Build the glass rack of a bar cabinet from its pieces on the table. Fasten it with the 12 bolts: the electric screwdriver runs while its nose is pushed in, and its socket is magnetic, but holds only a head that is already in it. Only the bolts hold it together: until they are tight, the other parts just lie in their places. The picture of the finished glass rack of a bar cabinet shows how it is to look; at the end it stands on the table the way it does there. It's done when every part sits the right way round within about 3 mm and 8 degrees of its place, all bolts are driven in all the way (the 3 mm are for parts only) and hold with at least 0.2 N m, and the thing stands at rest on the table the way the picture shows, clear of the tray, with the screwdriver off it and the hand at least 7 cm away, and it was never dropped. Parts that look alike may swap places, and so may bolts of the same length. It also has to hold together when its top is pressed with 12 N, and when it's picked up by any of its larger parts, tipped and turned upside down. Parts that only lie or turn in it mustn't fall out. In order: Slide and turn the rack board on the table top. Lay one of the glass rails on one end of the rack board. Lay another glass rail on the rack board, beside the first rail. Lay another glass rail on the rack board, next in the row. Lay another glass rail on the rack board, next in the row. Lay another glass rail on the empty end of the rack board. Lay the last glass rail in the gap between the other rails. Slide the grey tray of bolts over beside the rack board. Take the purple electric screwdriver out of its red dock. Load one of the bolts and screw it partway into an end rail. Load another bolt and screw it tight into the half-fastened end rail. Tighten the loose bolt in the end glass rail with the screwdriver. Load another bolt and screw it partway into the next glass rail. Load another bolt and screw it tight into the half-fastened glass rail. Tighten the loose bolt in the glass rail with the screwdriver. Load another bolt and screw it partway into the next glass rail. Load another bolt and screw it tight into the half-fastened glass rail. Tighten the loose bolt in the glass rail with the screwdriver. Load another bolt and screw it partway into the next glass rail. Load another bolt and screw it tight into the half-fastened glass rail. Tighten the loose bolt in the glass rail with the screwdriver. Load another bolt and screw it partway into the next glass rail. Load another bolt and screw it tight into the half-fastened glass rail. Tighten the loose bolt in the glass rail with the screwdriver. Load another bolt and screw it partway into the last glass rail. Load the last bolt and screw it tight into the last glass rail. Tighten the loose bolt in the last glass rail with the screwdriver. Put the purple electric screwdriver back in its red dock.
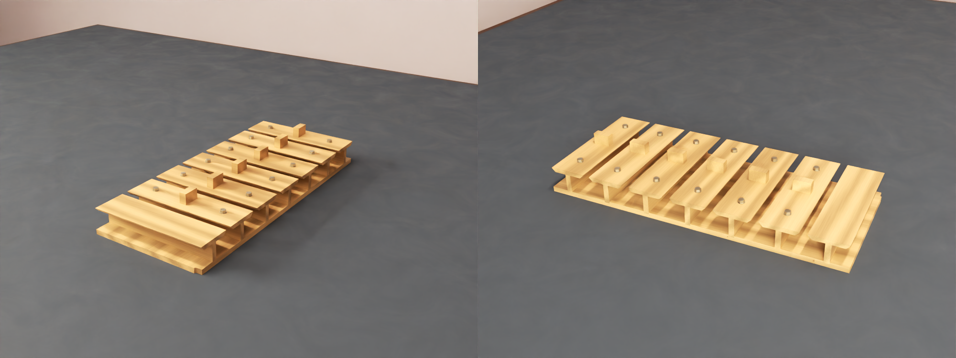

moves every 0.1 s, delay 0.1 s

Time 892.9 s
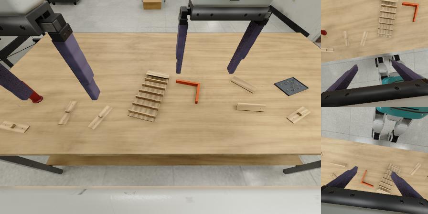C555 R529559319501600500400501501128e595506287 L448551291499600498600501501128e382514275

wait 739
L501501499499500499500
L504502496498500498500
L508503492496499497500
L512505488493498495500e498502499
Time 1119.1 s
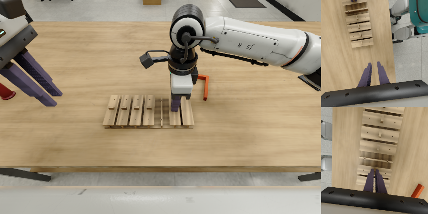C555 R512598314500600498502502600007e584538298 L431566300498600501501501400021e371524263

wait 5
R500500500500500500515
R500500500500500500514
hold
hold
hold
hold
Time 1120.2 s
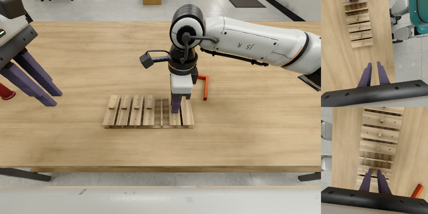C555 R512598314500600498502502600021e584538298 L431566300498600501501501400021e371524263

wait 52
R500499500 L497500500500499500500
R500496500 L492501500500497500500
R500489500 L485503500500493500504
R501481500 L475505500500489500500
R505474499 L465507500500486500500
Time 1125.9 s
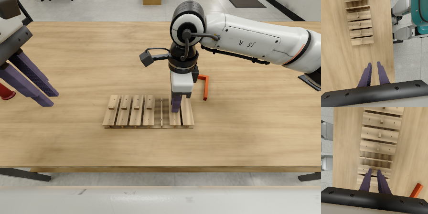C555 R512596314500600498502502600021e584537298 L428566300498600501506501400021e369525261

R512470496e511476496 L457509499500483500500
R522471493 L453510498500480500500
R532476491 L452512499500479501500
R540482490e536486481 L451513499500480501500
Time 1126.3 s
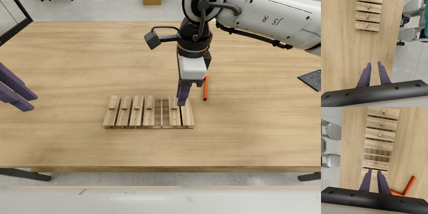C555 R518584312500600498502502600021e589530296 L410571300499600501531501405025e364529247

R545484489 L451511499500480501500
R547485488e540489472 L451509498500480501500
R548485488e539487467 L452509499500480501505
R549485488 L453509499500479501503
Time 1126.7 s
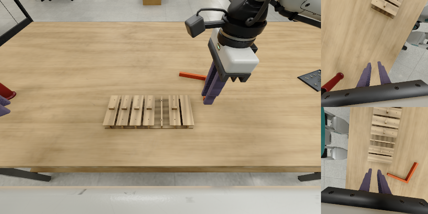C555 R539576307500600499502501600021e610523282 L386576300498600500562501421025e361532232

R549485488 L453508499500479501500
R546486489 L452507500501480501505
R540488489500500499500 L452508500501480501500
R530490491 L451509499500480501503
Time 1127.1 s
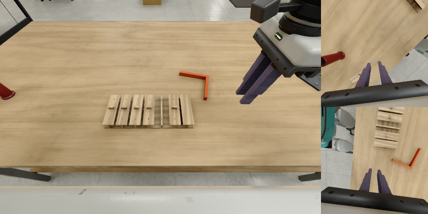C555 R557569302499600499502501600021e621523270 L367578300498600499581501441028e360532228

R520493494 L451510499500480501500
R512497496 L454512499500481501500
R505499498 L461513500500483501500
L469515500500487501500
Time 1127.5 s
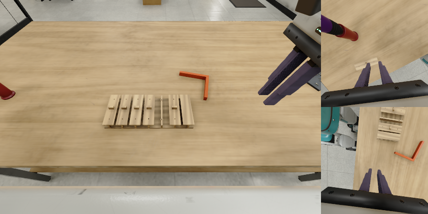C555 R567566299500600499501501600021e626523262 L346583299499600498595501468031e360532227

L479516501501491501500
L488515500501495501500
L495511500
L499507500
